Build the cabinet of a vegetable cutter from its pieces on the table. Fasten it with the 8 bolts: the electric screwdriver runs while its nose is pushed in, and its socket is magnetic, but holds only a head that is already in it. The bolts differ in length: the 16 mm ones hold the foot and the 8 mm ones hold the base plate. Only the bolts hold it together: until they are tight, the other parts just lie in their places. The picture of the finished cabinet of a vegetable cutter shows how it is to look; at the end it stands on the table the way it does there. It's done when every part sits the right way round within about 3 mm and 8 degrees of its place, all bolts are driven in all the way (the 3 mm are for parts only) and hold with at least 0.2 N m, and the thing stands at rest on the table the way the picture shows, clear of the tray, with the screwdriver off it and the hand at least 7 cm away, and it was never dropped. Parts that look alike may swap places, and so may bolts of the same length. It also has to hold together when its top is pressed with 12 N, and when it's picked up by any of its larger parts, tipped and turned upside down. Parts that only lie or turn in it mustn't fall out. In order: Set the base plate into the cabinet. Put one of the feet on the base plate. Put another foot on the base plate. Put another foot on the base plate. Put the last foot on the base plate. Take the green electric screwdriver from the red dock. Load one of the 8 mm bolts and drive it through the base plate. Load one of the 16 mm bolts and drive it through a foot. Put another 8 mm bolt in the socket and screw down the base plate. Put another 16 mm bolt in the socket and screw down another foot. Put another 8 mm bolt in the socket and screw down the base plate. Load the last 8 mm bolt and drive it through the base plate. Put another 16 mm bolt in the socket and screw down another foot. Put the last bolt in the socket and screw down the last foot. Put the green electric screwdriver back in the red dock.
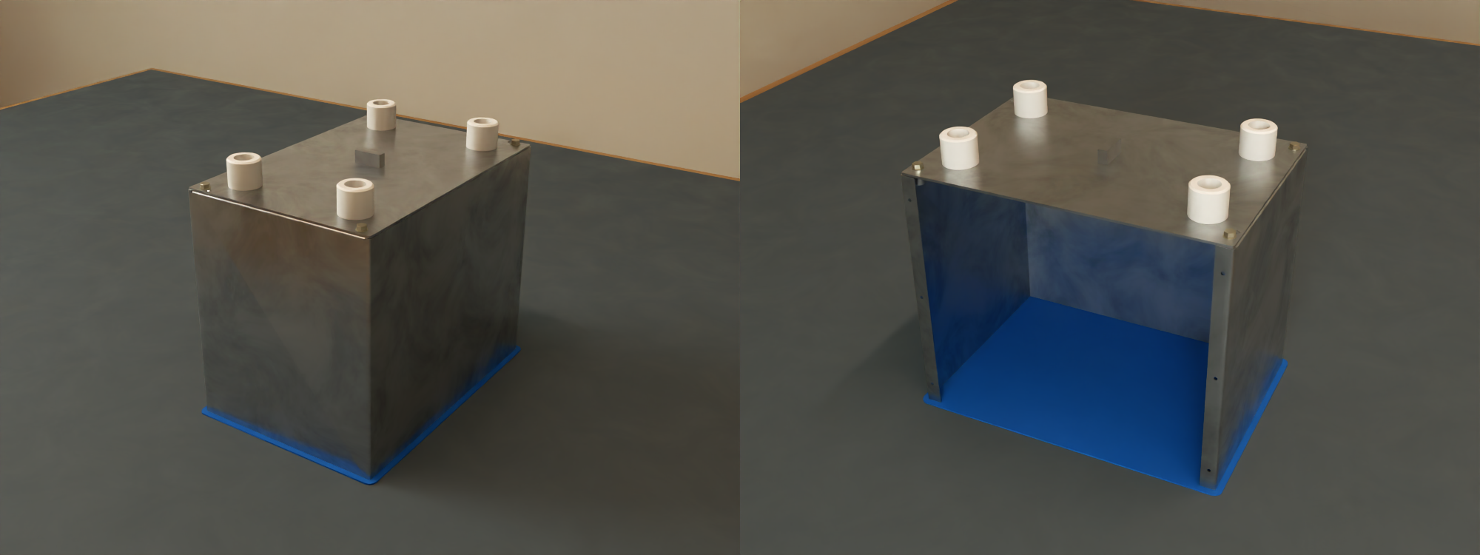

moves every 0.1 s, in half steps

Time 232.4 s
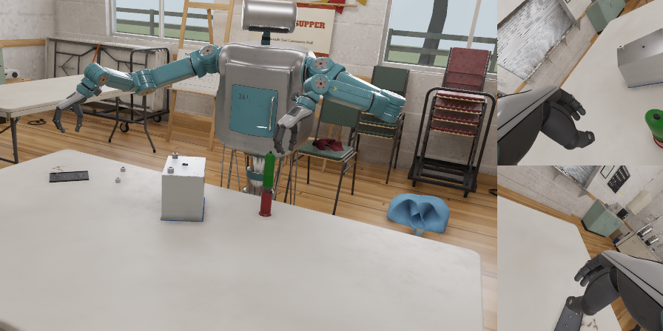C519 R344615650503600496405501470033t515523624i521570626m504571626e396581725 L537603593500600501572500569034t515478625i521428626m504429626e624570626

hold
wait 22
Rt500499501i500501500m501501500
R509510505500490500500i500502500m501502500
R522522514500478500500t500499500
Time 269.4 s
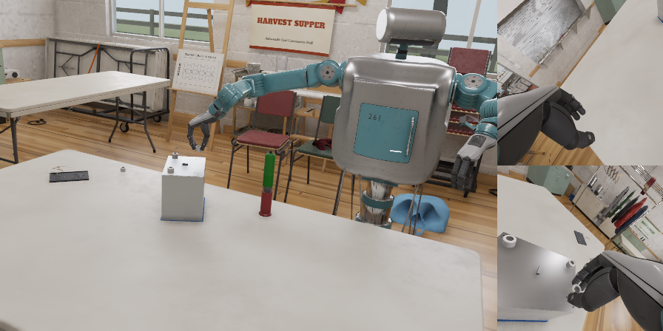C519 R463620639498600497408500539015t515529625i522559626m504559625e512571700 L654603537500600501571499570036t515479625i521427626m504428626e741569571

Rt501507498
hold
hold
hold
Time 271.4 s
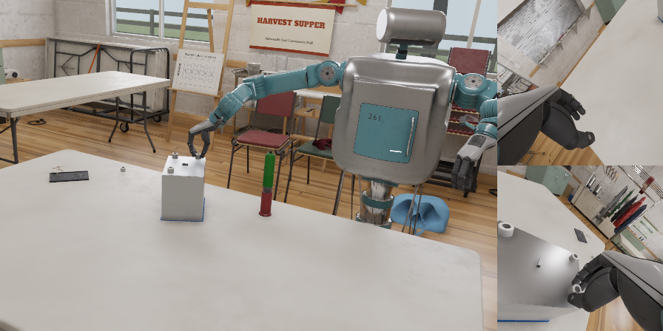C519 R463628641497600498408498540015t515529624i522559626m504559625e513573701 L654603537500600501571499570036t515479625i521427626m504428626e741569571

R500502496
R502502496
hold
R502500502
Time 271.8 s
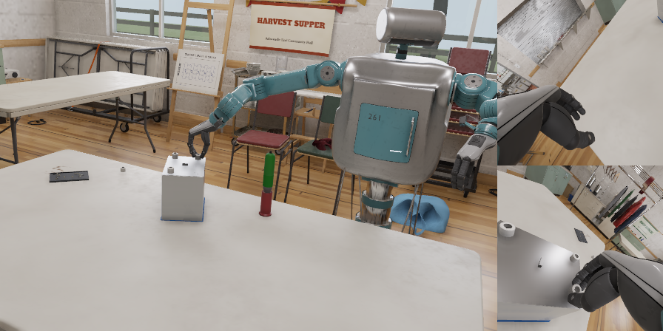C519 R463628641497600498408498540015t515530624i522559626m504559625e514574700 L654603537500600501571499570036t515479625i521427626m504428626e741569571

hold
R500502502
R500502502
hold
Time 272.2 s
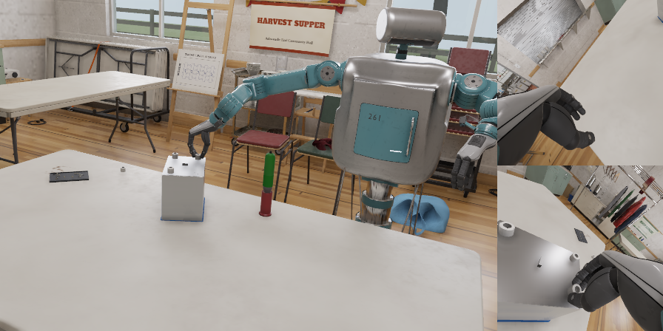C519 R463628641497600497408498540015t515530624i522559626m504559625e514574701 L654603537500600501571499570036t515479625i521427626m504428626e741569571

R500502500
hold
hold
hold
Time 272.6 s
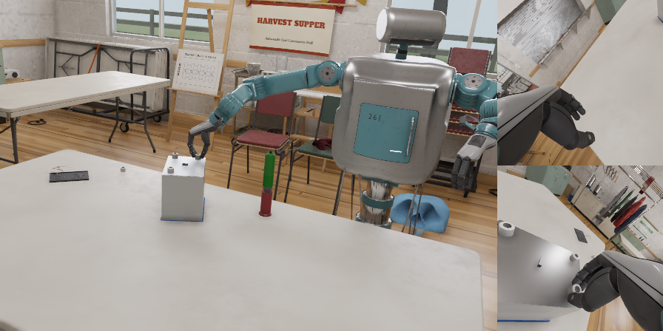C519 R463629641497600498408498540015t515530624i522559626m504559625e514574700 L654603537500600501571499570036t515479625i521427626m504428626e741569571

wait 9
Rt501506499i499495499
Rt500503500i500498500m500499500
Rt500499500i500500499m500501500
Ri500501500
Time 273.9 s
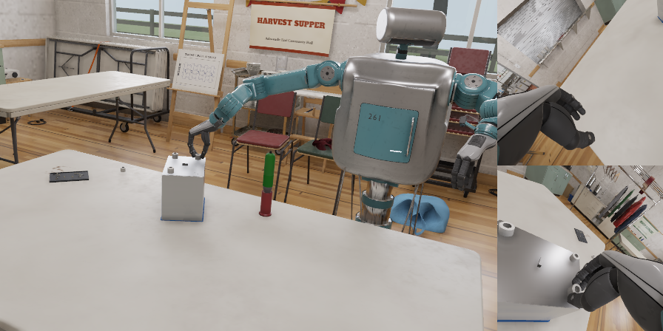C519 R463629641497600498408498540016t515529625i522560626m504560626e514574700 L654603537500600501571499570036t515479625i521427626m504428626e741569571

Rt500498500i500502500m500502500
Rt500498500i500502500m500503500
Rt500496500i500504500m500504500
Rt500493500i500510499m500509500
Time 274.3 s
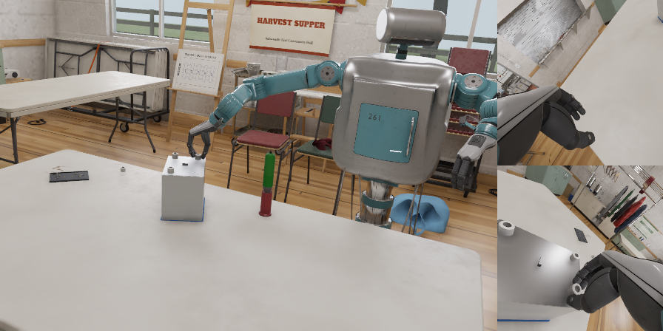C519 R463629641497600498408498540023t515525625i522564626m504564625e514574701 L654603537500600501571499570036t515479625i521427626m504428626e741569571

Rt500496500m500508500
hold
Ri499501500
hold
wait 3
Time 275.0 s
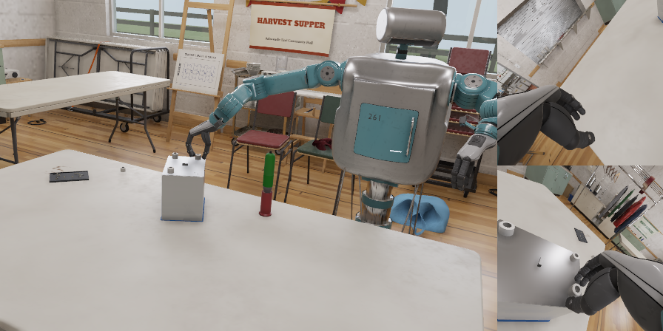C519 R463629641497600498408498540034t515522625i521571625m504571625e514574701 L654603537500600501571499570036t515479625i521427626m504428626e741569571

R500496500
R500488500
R500476500
R500466500
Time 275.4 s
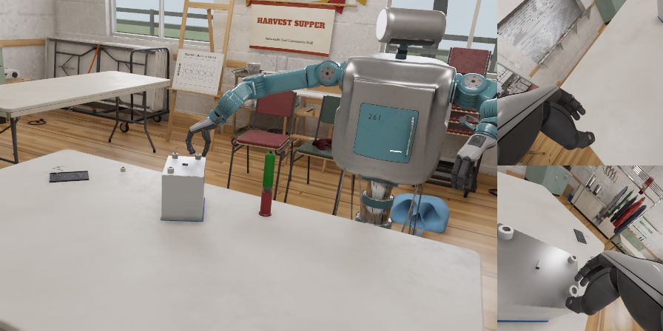C519 R463625641497600498408498540034t515522625i521571625m504571625e513573701 L654603537500600501571499570036t515479625i521427626m504428626e741569571

R500456500
R500452500
R500458500
R500470500
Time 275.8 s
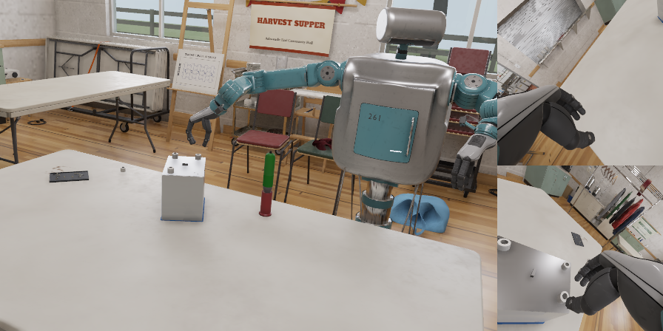C519 R463617641496600497408498540034t515522625i521571625m504571625e512568701 L654603537500600501571499570036t515479625i521427626m504428626e741569571

R500484500
hold
hold
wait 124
B500498500
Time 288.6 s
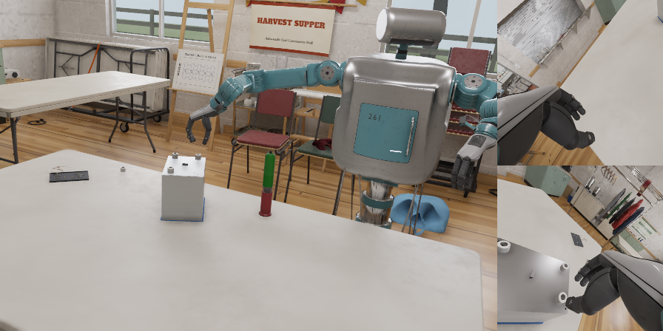C519 R463615641497600498408498540034t515522625i521571625m504571625e512567701 L654603537500600501571499570036t515479625i521427626m504428626e741569571

B500495500
B500490500
B500484500
B500478500
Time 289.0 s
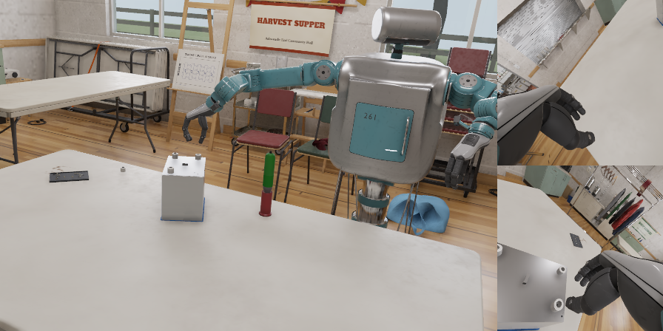C519 R458615643497600498408498540034t515522625i521571625m504571625e508567703 L649603539500600501571499570036t515479625i521427626m504428626e737569573

R498502500 B500473500
B500468501
B501464501
B501460500
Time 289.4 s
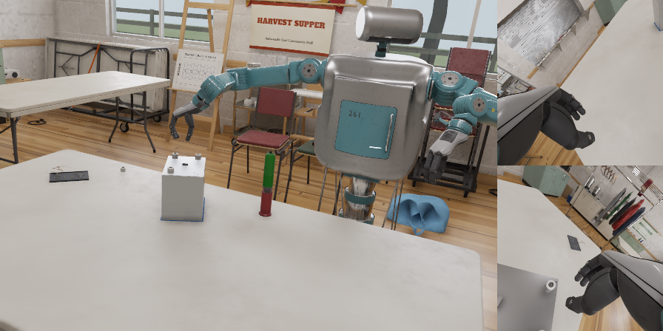C519 R445615649497600498408498540034t515522625i521571625m504571625e496568709 L636603546500600501571499570036t515479625i521427626m504428626e725569579

B500455500
B500451501
B500447501
B500444500
